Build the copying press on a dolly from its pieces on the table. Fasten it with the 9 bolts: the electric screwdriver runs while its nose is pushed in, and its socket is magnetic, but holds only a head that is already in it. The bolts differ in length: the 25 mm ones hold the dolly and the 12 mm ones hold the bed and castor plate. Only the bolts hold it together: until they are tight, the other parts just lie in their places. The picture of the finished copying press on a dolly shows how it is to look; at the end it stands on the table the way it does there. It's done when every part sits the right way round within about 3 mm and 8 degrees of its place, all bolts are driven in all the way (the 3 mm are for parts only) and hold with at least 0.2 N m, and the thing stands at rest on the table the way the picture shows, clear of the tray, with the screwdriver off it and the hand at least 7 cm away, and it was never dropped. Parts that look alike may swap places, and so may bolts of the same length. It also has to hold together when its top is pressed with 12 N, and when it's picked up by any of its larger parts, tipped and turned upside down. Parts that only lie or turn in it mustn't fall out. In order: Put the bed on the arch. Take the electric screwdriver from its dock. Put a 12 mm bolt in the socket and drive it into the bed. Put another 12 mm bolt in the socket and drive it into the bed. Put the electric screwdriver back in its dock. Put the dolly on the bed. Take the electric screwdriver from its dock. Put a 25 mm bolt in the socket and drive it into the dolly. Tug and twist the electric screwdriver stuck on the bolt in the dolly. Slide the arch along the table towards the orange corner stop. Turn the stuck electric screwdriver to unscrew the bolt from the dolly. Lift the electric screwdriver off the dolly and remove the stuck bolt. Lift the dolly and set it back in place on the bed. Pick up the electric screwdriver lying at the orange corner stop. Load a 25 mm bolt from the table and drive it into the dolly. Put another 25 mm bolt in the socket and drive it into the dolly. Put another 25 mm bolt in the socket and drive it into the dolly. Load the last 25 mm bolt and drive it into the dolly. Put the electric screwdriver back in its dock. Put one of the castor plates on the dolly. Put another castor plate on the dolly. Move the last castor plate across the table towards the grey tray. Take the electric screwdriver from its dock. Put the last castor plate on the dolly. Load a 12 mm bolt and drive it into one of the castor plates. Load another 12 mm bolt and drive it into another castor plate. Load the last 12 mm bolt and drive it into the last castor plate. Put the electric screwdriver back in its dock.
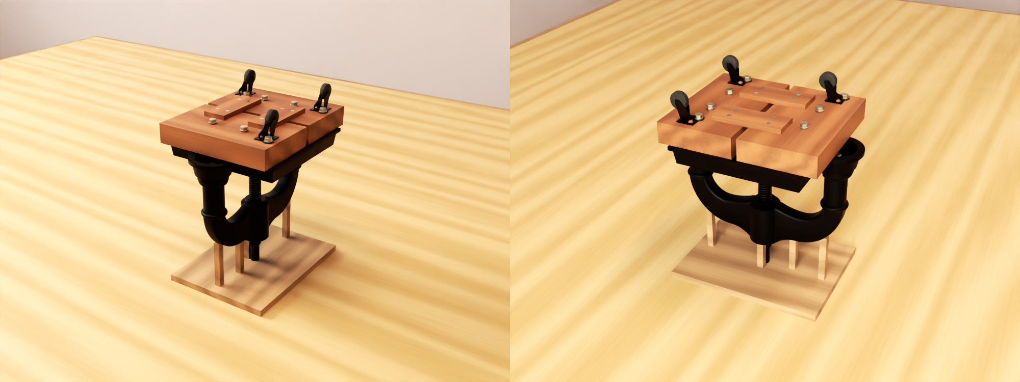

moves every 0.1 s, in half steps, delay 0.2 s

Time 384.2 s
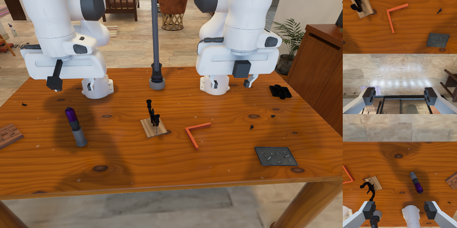C539 R430577378500600500400500493080e397499491 L543569371500600500600500507080e566504488

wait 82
R497502503 L503500500500498500500
R493506507 L510502499500496500500
R486510514500500500491 L523506500500490500491
R475516526 L540512503500484500500
R463526537 L555516504500478500500
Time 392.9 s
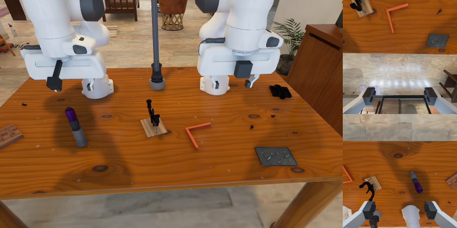C539 R428578379500600500400500493080e396499492 L545569371500600500599500511080e566504488

R452534548 L569520509500470500491
R445542553500500500491 L576524519500466500500
R442546555 L579526531500464500491
R444554554500500500491 L579530539500462500500
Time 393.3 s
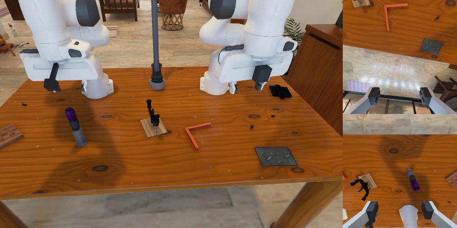C539 R420584388500600500400500493064e395498498 L557573372500600500596500528065e568503490

R448558550 L577530545500464500494
R456562544500500500497 L574532550500464500500
R465564536 L577532556500464500500
R476558524 L575532558500464500500
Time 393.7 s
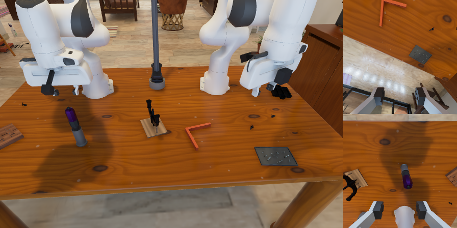C539 R409596399500600500400500493050e392497507 L574580381500600500585500553050e571501497

R485550516 L575534558500464500500
R492536509 L572536558500464500500
R496524501 L570536558501464499500
R499512499 L567536558501464499500
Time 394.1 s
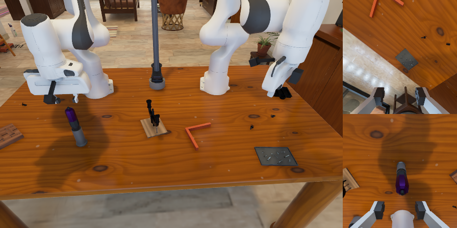C539 R404608404500600500400500493050e392498506 L592588395499600500564501577050e574498507

L565536562500464500500
L565536565500464500500
L563536565501464499500
R500500500 L561538566501464499500
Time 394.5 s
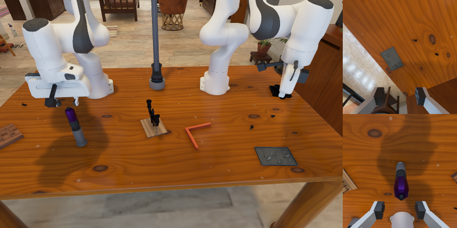C539 R404610403500600500400500493050e392498504 L606596408499600500540501592050e575498514

L564534566500464500500
L561534566500464500500
L558534566501464499500
L557536565501464499500
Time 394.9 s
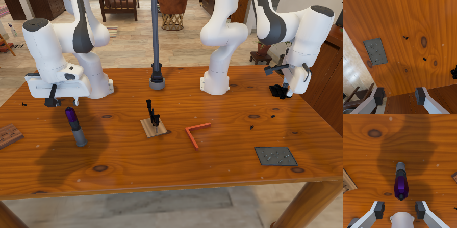C539 R404610403500600500400500493050e392498504 L618603421499600500517500599050e576498517

L558536566500464500500
L558536569500464500500
L558536569501462499500
L557536568501462499500
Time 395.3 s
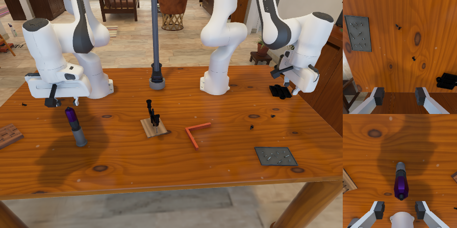C539 R404610403500600500400500493050e392498504 L632611437499600500486500599050e577498521

L556536569501464499500
L554538570500464500500
L553538572500464500500
L551540573501464499500
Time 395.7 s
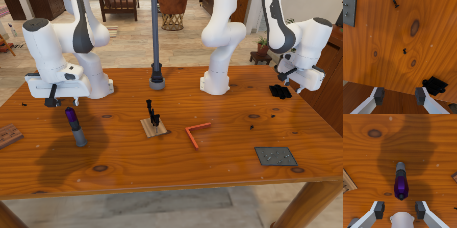C539 R404610403500600500400500493050e392498504 L643618450499600500462500593050e579498520

L550538572501464499500
L547538572501464499500
L549538573500464497500
L547542575500462500500
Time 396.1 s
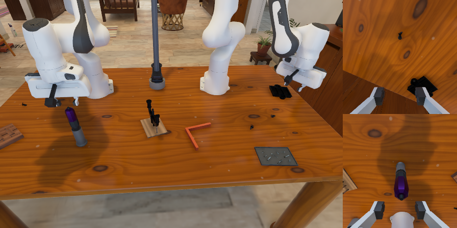C539 R404610403500600500400500493050e392498504 L654627466499600500438500579050e583498517

L544542575500464500500
L541542575501464499500
L537540576501464499500
L532542579501464499500
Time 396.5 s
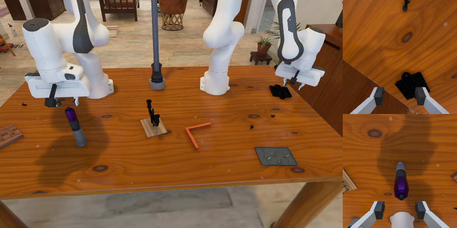C539 R404610403500600500400500493050e392498504 L664635482500600499419500559050e590500511

L522544580501462499500
L512548576500464500500
L503548568500470500500
L496544555501476499500
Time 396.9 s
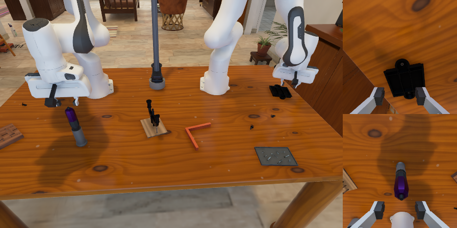C539 R404610403500600500400500493050e392498504 L670646501500600499405500531050e602505504

L495536540501482499500
L494526525500488500500
L497518511
L499510501
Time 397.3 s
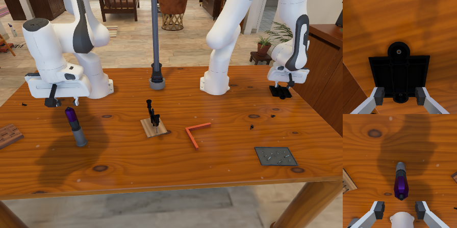C539 R404610403500600500400500493050e392498504 L669654510500600499401500517050e609509502

hold
hold
hold
hold
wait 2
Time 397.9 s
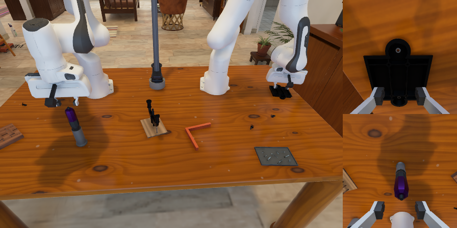C539 R404610403500600500400500493050e392498504 L669655510500600500401500516050e611510502

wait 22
R500504500 L500502500500498500500
R499510501 L501506499
R497522503 L503512497
R497536503 L504518499
R497544503 L501520499
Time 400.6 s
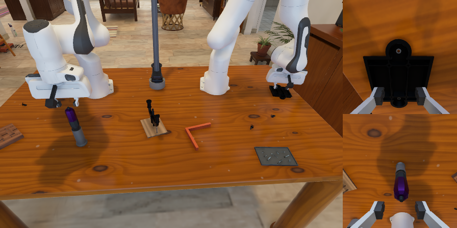C539 R404611403500600500400500493050e392498504 L669656510500600500401500516050e611510501

R499544501 L500518500
R500536500 L500512500
R500526500 L499508501
R500514500 L500502500
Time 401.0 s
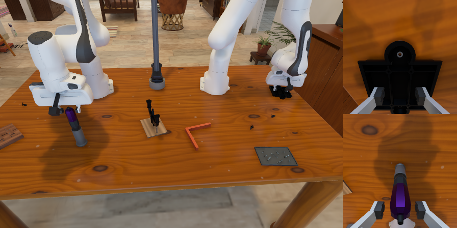C539 R403620404500600500400500493050e393498498 L669660510500600500401500516050e615513500

hold
hold
R500500500500500500491 L500500500500500500491
hold
hold
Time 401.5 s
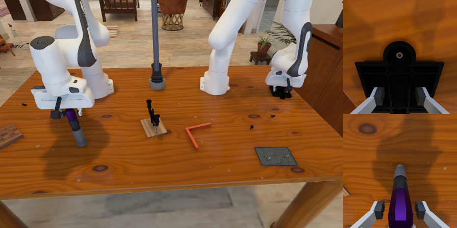C539 R403623404500600500400500493050e393498495 L669660510500600500401500516050e616513500

R500500500500500500491 L500500500500500500491
hold
R500500500500500500491 L500500500500500500491
hold
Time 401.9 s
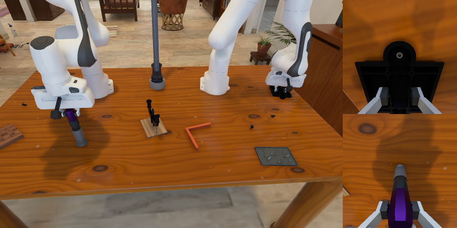C539 R403623404500600500400500493033e393498494 L669660510500600500401500516033e616513500

hold
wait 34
L499498501
L497494500
L500486497
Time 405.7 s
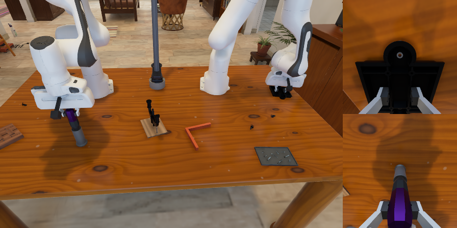C539 R403623404500600500400500493032e393498494 L669660510500600499401500516033e616513500

L503476491500502500500
L506468480501506499500
L507466465501512499500
L508468443500518500500
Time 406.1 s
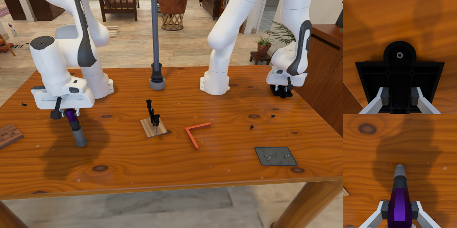C539 R403623404500600500400500493032e393498494 L669657509500600500401500517033e614512500

L507472428500522500500
L500474415500526500500
L488474410500528500500
L478472408499530499500
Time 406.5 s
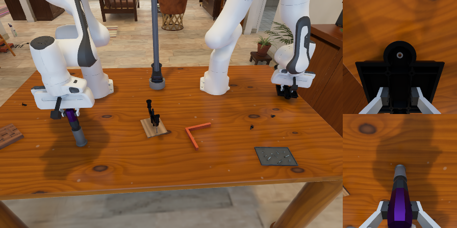C539 R403623404500600500400500493032e393498494 L671652496500600500405500530033e607509498

L468472410500530500500
L457472410500530500500
L450474411499530501500
L443474415499530501500
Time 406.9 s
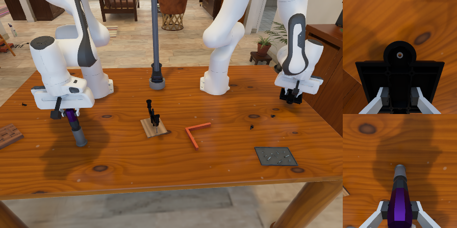C539 R403623404500600500400500493032e393498494 L664646474500600501415500553033e597505496

L439474420499530501500
L433474423499530499500
L429476427500530500500
L425478431499530501500
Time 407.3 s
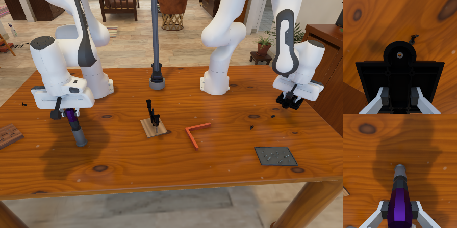C539 R403623404500600500400500493032e393498494 L652642458500600500427500569033e592503497

L422478434499530501500
L419480437499530501500
L416480443500530500500
L416480448500530500500
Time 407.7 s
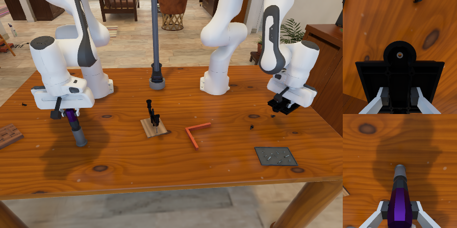C539 R403623404500600500400500493032e393498494 L636637443501600500445500583033e586501500

L418478450499532501500
L416480451500530503500
L413480454501530501500
L408480457500530500500
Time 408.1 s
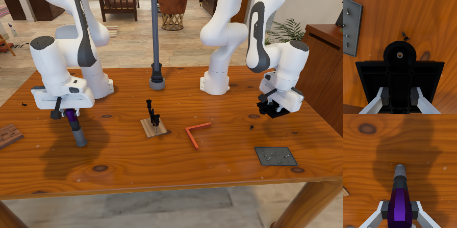C539 R403623404500600500400500493032e393498494 L618634432500600500466500594033e581500502

L405480457499530501500
L405482457499530501500
L406482458500530500500
L406482461500530500500
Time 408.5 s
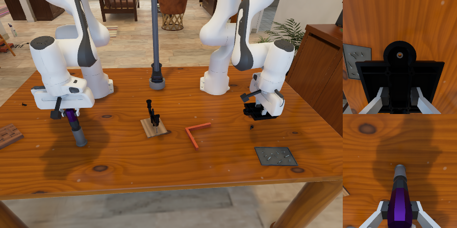C539 R403623404500600500400500493032e393498494 L598630422500600500487500599033e577499503

L406484464499530501500
L405486465499530501500
L404486469500530500500
L402484474500530500500
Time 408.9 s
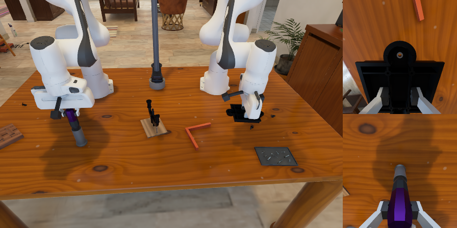C539 R403623404500600500400500493032e393498494 L577627414500600500510500599033e573499502

L401482475499530501500
L399484479500530503500
L401488484501530501500
L400488488499530501500
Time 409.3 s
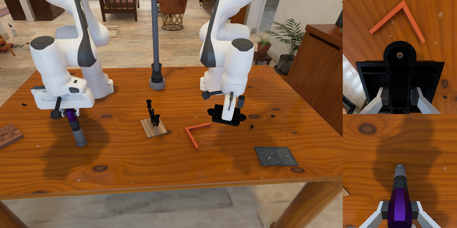C539 R403623404500600500400500493032e393498494 L556625409500600500532500595033e569500499

L398484492499530501500
L398484495499530501500
L400490496500528500500
L398494503500530500500
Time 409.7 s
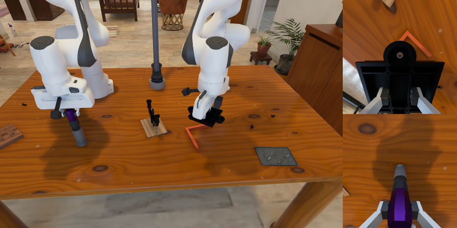C539 R403623404500600500400500493032e393498494 L534622406500600500553500585033e565501496

L395494512499530501500
L398496523499530501500
L403500533500530500500
L407502543500530500500
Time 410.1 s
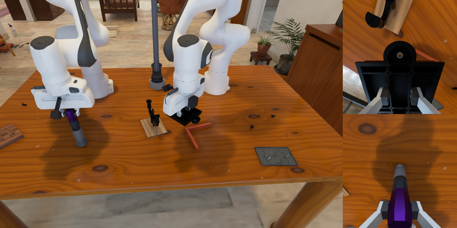C539 R403623404500600500400500493032e393498494 L512622408500600500571500571033e560503492

L410502551499530501500
L423506558500528503500
L434510561501526501500
L451514555500522500500
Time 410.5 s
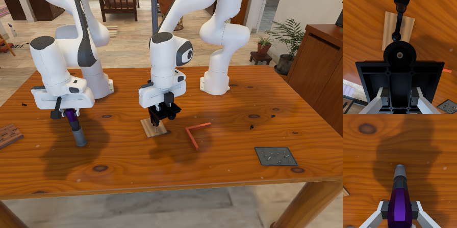C539 R403623404500600500400500493032e393498494 L492623418500600500585500553033e555504492

L465514547500518500500
L479514535501512501500
L490514521500508500500
L494510509
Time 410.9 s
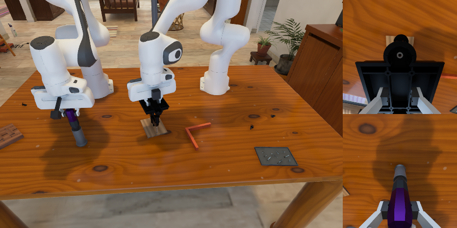C539 R403623404500600500400500493032e393498494 L482626429500600500592500539033e552505492

L497504503
L497500500
hold
L500496500
